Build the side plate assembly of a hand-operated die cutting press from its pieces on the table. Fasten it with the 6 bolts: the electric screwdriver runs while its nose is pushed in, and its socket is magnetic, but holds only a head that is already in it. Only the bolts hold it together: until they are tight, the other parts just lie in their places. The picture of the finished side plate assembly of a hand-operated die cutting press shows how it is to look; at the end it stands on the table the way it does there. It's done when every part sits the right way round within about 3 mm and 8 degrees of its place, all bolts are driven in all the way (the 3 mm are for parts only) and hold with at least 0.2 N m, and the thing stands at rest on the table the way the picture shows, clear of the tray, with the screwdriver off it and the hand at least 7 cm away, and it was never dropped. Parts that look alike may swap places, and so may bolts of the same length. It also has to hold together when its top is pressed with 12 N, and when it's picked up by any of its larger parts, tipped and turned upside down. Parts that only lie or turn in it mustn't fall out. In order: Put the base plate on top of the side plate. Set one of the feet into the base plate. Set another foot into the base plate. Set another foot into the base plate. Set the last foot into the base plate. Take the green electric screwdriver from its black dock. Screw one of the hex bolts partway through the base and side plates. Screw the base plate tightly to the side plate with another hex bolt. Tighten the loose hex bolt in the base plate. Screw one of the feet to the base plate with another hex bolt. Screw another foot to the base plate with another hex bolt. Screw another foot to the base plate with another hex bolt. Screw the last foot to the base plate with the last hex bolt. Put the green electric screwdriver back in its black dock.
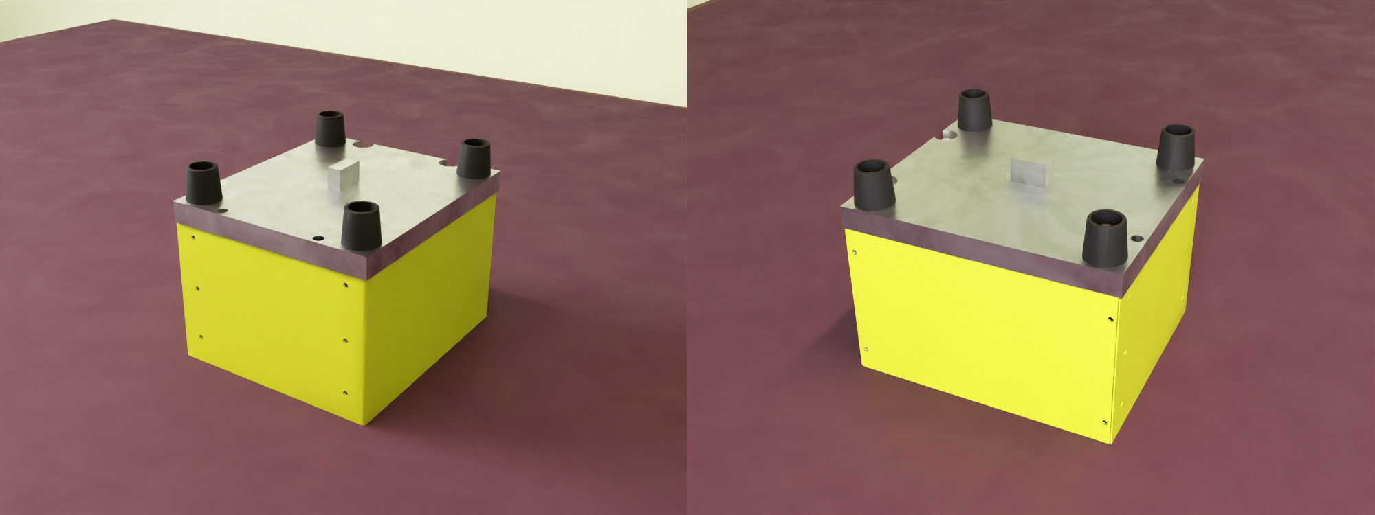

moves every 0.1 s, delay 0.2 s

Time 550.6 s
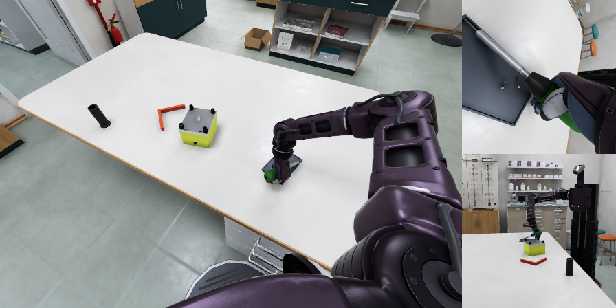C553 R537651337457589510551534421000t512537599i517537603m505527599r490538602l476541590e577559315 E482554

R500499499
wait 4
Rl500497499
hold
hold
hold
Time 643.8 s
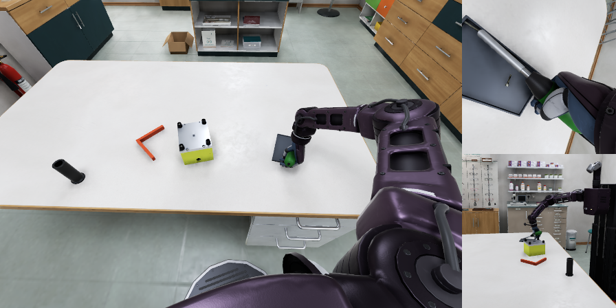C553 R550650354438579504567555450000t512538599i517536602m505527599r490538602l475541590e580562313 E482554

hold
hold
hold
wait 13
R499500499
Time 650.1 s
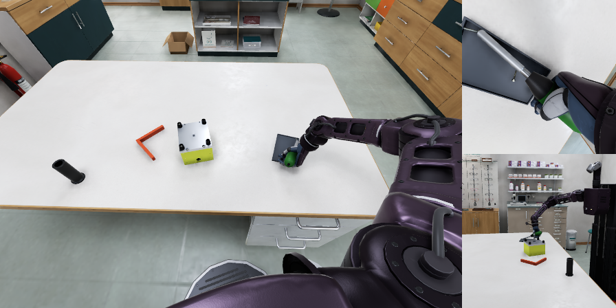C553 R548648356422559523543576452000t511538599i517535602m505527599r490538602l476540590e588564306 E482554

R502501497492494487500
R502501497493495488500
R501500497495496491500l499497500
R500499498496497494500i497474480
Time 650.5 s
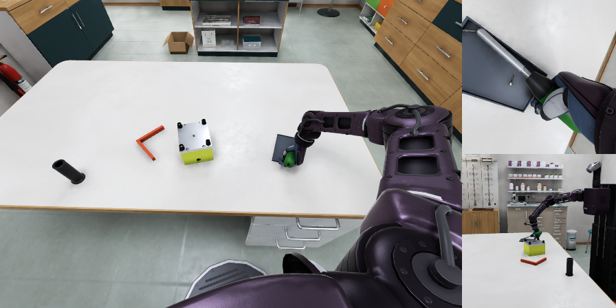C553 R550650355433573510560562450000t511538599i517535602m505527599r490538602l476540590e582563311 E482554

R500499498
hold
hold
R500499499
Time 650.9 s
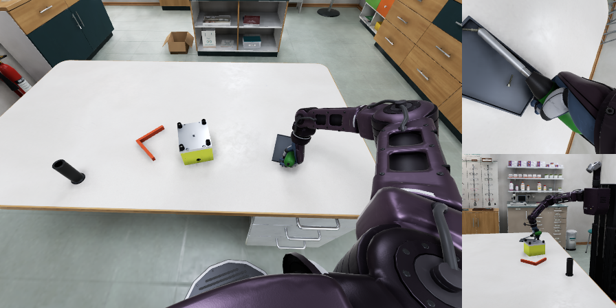C553 R550651354438579504567555450000t512538599i517535602m505527599r490538602l475541591e579562313 E482554

hold
Rl501495498
hold
hold
Rl500497499
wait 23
R500498499
R500497499
R499496499
R499495499
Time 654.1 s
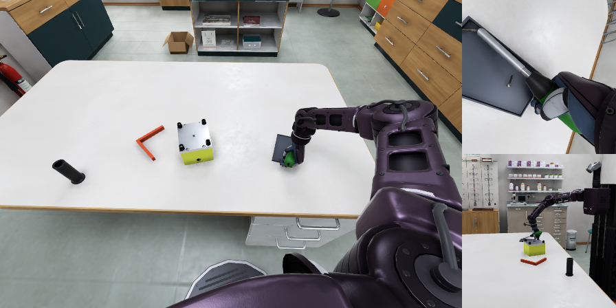C553 R550651355438579504567555450000t512538599i517535602m505527599r490538602l476541591e580562313 E482554

R499495499
R498495499
R498496498
R497496497
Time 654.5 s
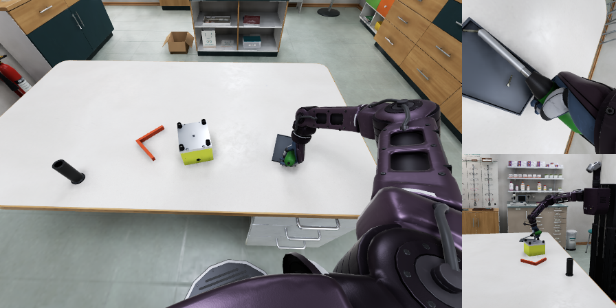C553 R550649354438578504566555450000t512538599i517535602m505527599r490538602l476541591e580562312 E482554

R496496495
R493494492
R491493489
R491493489
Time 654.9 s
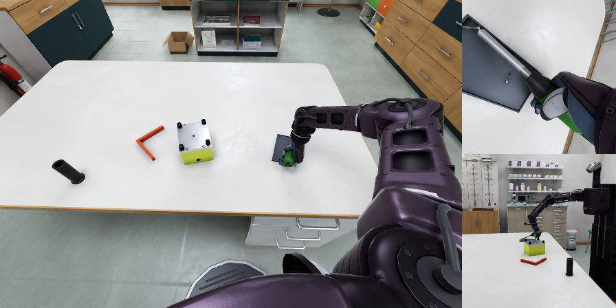C553 R548648353438578504566555449000t512538599i517535602m505527599r490538602l476541591e581561312 E482554

R494495492l499497499
hold
R498498498
R499498499
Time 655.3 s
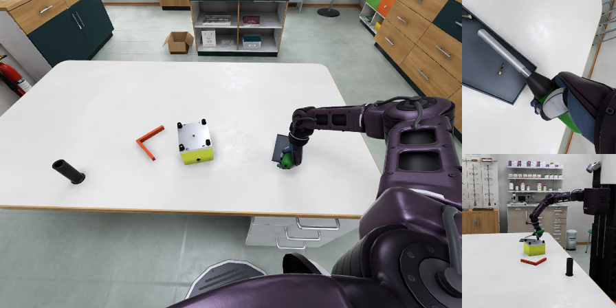C553 R546647350438578504566555450000t512538599i517535602m505527599r490538602l476541591e582559311 E482554

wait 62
R499498499
R498497500501501501500
R496495501502501504500
R493492501502502507500
R491490502503503510500
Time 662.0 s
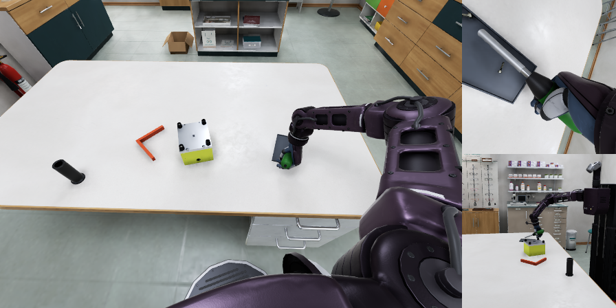C553 R545646350437577505565557449000t512538599i517535602m505527599r490538602l476541591e583559311 E482554

R488489504504505514500
R486488507505506516500
R485487509506508519500
R484487510508509520500
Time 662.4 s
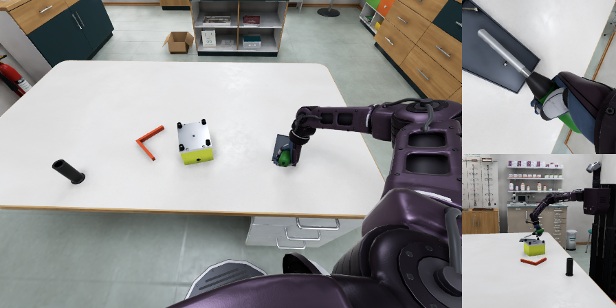C553 R541642352426566512552568449000t512538599i517535602m505527599r490538602l476541591e586560308 E482554

R486489511509510520500
R486490512510512520500
R488492514510514518500
R489493515510515517500
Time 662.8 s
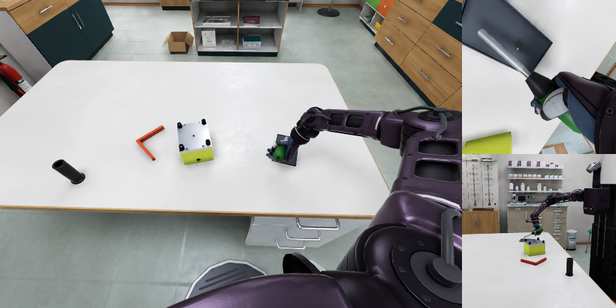C553 R534637358413541528525584453000t511538599i517535602m505527599r490538602l476541591e590563304 E482554

R492493517510516516500
R494494517510518514500
R497494517509520512500
R499493517508521510500
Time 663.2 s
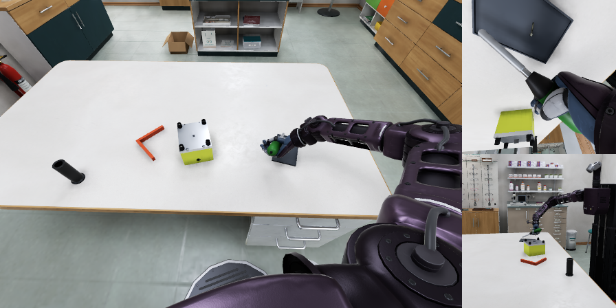C553 R530634365415515550495593463000t511538599i517535602m505527599r490538602l476541591e592567300 E482554

R502493517507522508500
R503494516505523506500
R505494515503524504500
R506495514501525503500
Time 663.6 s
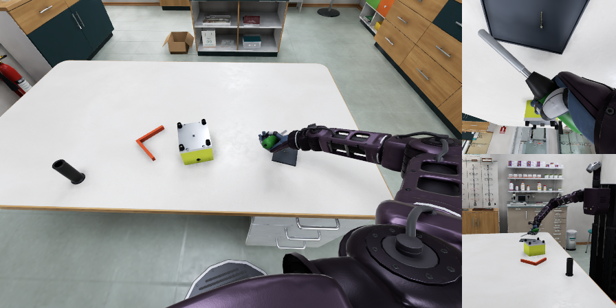C553 R531631374432498574473594478000t511538599i517535602m505527599r490538602l476541591e593572297 E482554

R508497512498524501500
R509499510495524500500
R510501508493523499500e494490511
R510503505490522498500
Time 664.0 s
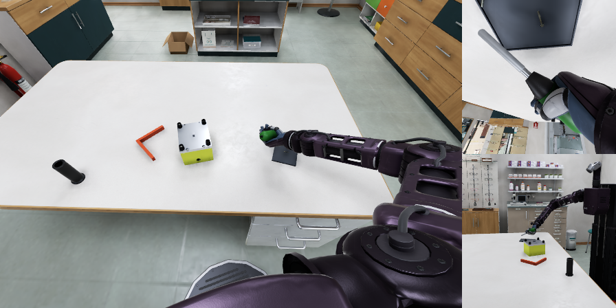C553 R535630380460496592464593488000t511538599i517535602m505527599r490538602l476541591e592571299 E482554

R508504502488519497500
R507503500486517497500
R506503498485514497500
R505502496484512498500
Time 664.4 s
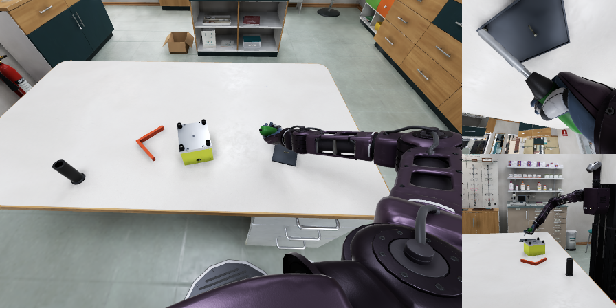C553 R540632383488510599463592486000t511538599i517535602m505527599r490538602l476541591e589567303 E482554

R503502495483510499500
R502501494482509500500
R500500493482507500500
R499500492483505501500
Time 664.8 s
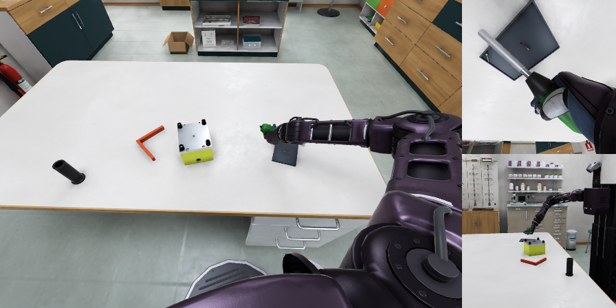C553 R543634381505532595462588473000t511538599i517535602m505527599r490538602l476541591e586562308 E482554

R498500491482503502500
R497500490482502503500
R495500490482501504500
R494501489481500505500
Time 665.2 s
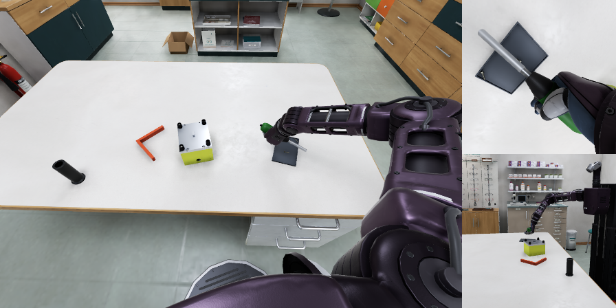C553 R543636378510553584458579455000t511538599i517535602m505527599r490538602l476541591e583558311 E482554

R491503488481499507500
R491504488481498508500
R492503488482498508500
R492502489484497508500
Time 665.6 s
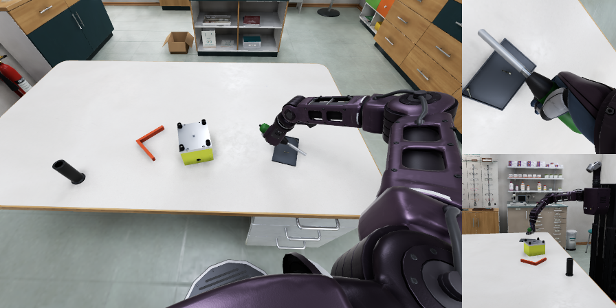C553 R541638374504573568453561436000t511538599i517535602m505527599r490538602l476541591e580559313 E482554

R492501490486497507500
R493501492489497506500
R495500494492498505500
R497500496495499503500
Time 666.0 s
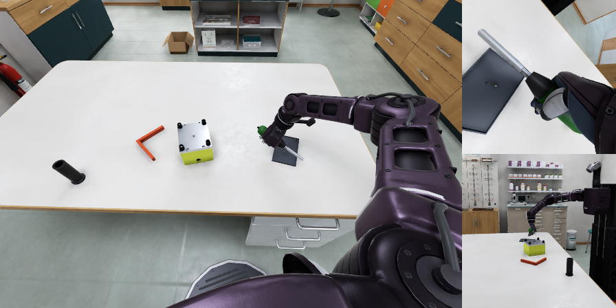C553 R537640369493586551451541424000t511538599i517535602m505527599r490538602l476541591e577562314 E482554

hold
R499498498499500500500
hold
hold
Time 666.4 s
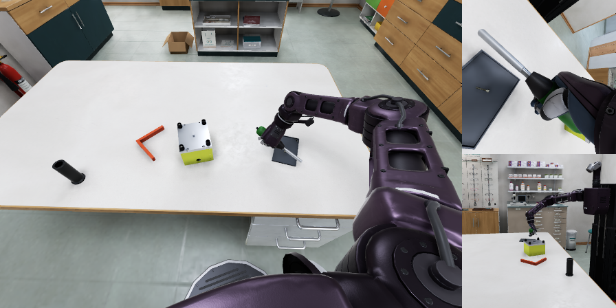C553 R536640368489589545450535420000t511538599i517535602m505527599r490538602l476541591e576563315 E482554

hold
B502501500
B511504500
B524509500
B536514499
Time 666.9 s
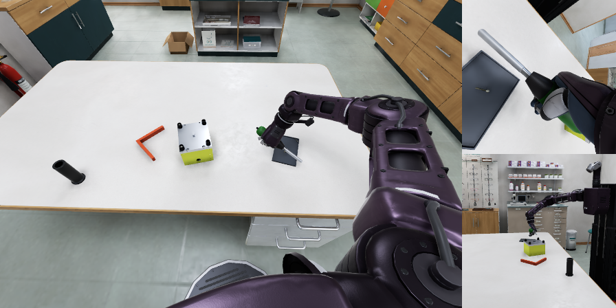C553 R536640368489589545450535421000t511538599i517535602m505527599r490538602l476541591e575563316 E482554

B540515499
R497500501499500500500 B533512500
B519507500
hold
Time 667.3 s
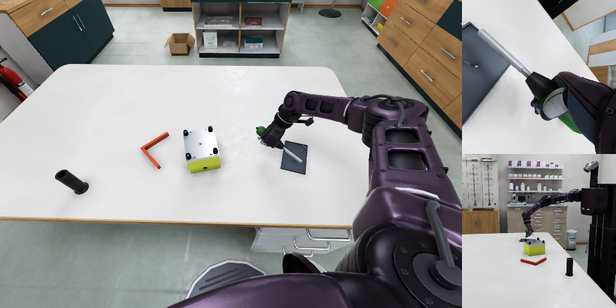C553 R536641368489589545450534420000t511538599i517535602m505527599r490538602l476541591e576563315 E482554

hold
hold
hold
hold
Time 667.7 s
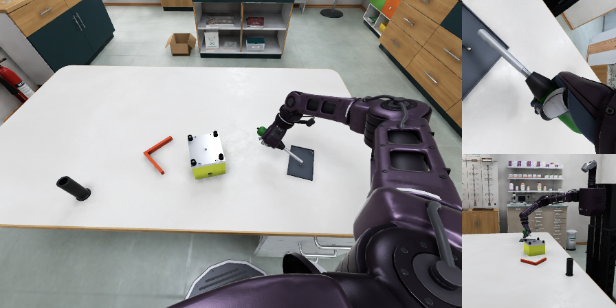C553 R536640368489589545450534421000t511538599i517535602m505527599r490538602l476541591e576563315 E482554

hold
hold
hold
hold
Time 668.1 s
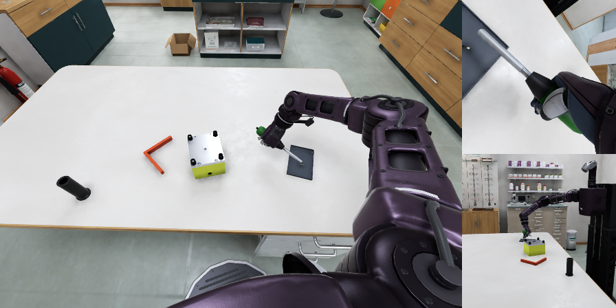C553 R536640368489589545450534420000t511538599i517535602m505527599r490538602l476541591e576563315 E482554

hold
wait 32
R500500499
R500501499
R500502499
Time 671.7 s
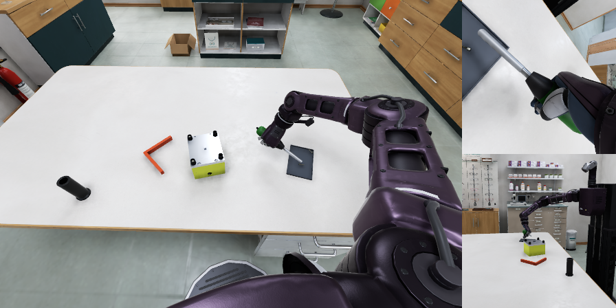C553 R536641368489589545450534420000t511538599i517535602m505527599r490538602l476541591e576563315 E482554

R500503500
R499504500
R499504500
R500504500
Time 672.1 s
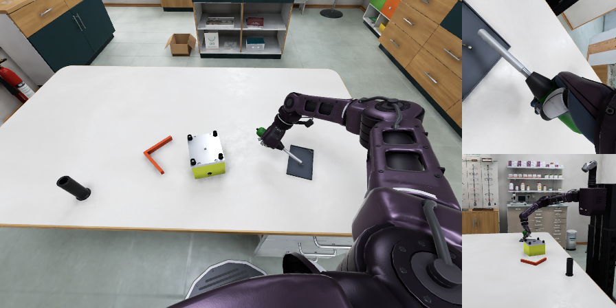C553 R536643369489589545450534420000t511538599i517535602m505527599r490538602l476541591e575564315 E482554

R500504500
R500504500
R500503500
R500503500
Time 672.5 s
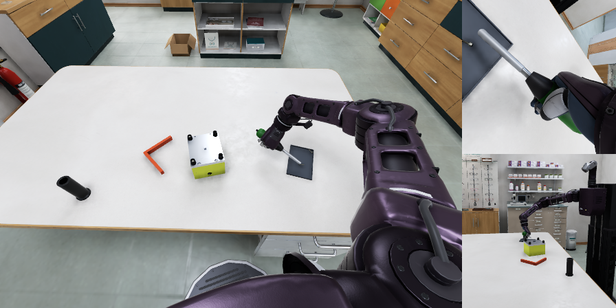C553 R536645369489589545450534420000t511538599i517535602m505527599r490538602l476541591e573566316 E482554

R500504500501501500500
R500504500
R499504500
R499503500
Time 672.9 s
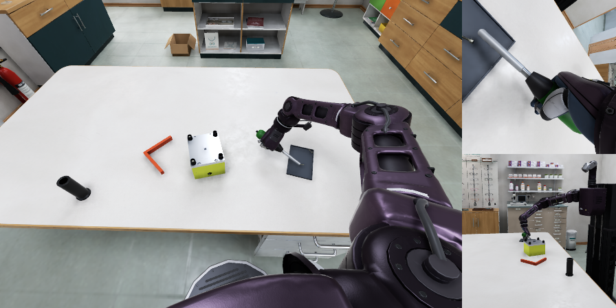C553 R537647370489588545449534421000t511538599i517535602m505527599r490538602l476541591e572568316 E482554

R499504500
R500504499
R500504498
R501503498
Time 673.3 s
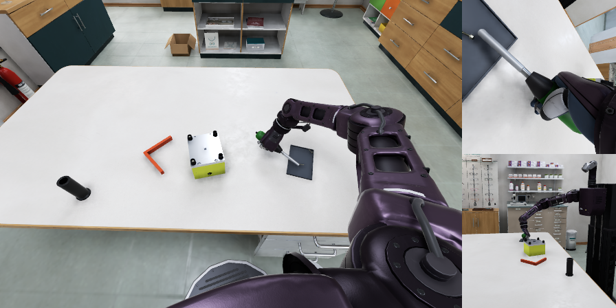C553 R537650370489588545449534421000t511538599i517535602m505527599r490538602l476541591e571569316 E482554

R501502498
hold
R500500498
R501500498
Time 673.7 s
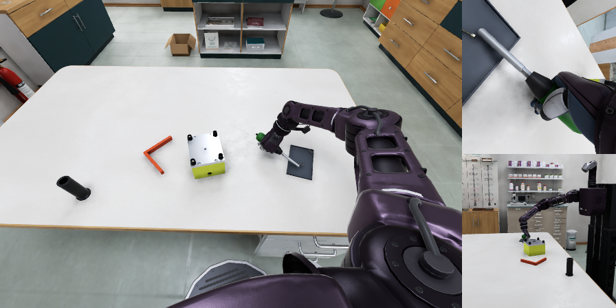C553 R537651370489588546449535421000t511538599i517535602m505527599r490538602l476541591e571570316 E482554

R501499498
hold
hold
hold
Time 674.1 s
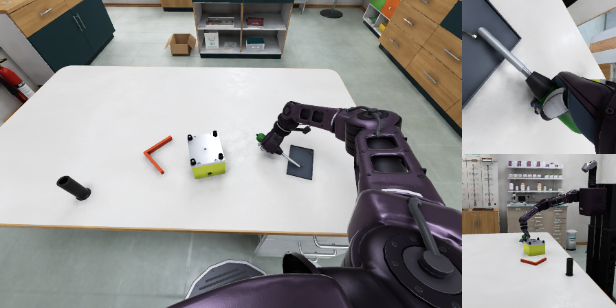C553 R538651370489588545449535421000t511538599i517535602m505527599r490538602l476541591e571570316 E482554

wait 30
R500498499
R500498500
R501498501
R501498502
R500497502
R500497503
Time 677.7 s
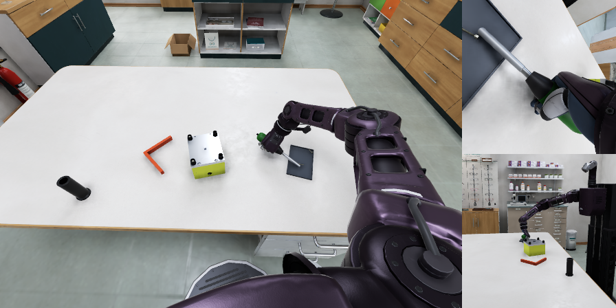C553 R538651371489588545449535421000t511538599i517535602m505527599r490538602l476541591e570571316 E482554

R501498504
R501498504
R501498503
R501498503
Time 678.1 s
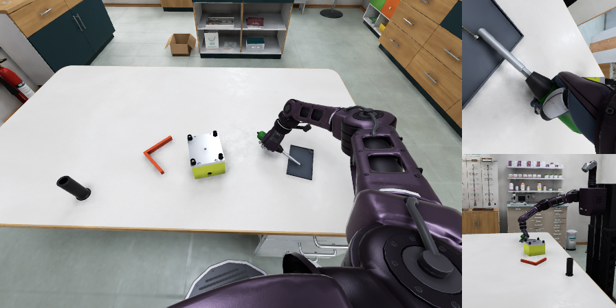C553 R539651373489588545449534421000t511538599i517535602m505527599r490538602l476541591e568571317 E482554

R502499503
R502499503
R502498503
R501498502
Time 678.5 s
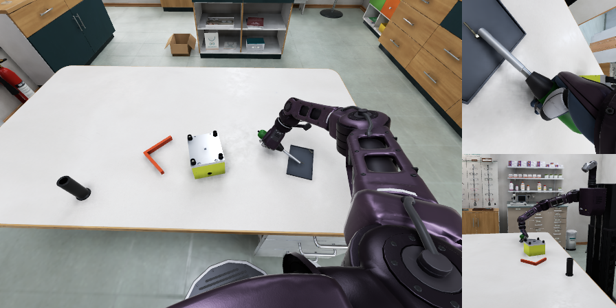C553 R539651374489588545449534421000t511538599i517535602m505527599r490538602l476541591e567572317 E482554

R500497501
R499496500
R497493500
R496492501
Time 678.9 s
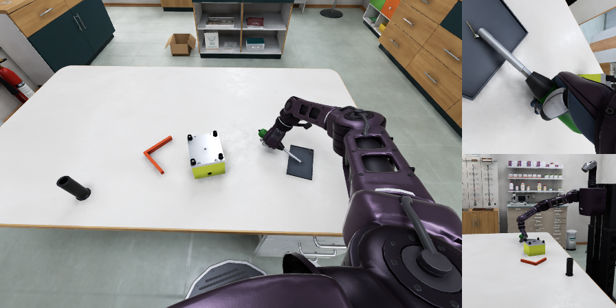C553 R540651375489588545449534421000t511538599i517535602m505527599r490538602l476541591e565572318 E482554

R495492502
R495492502
R496493501
R498495500
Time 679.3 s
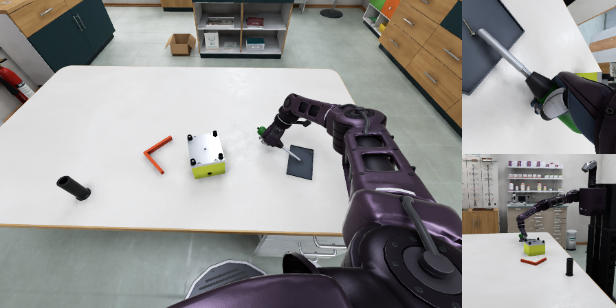C553 R538648377489588546449535421000t511538599i517535602m505527599r490538602l476541591e565571318 E482554

hold
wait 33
R500497499
R501496500501501500500
R502495501501503501500
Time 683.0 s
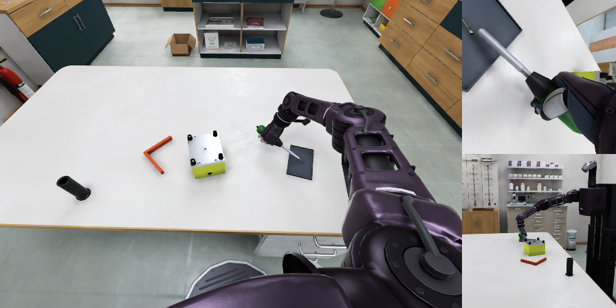C553 R538648377489588546449535421000t511538599i517535602m505527599r490538602l476541591e565571318 E482554

R503495502502503502500
R504496502502503503500
R504496501502503503500
R503496501502504502500
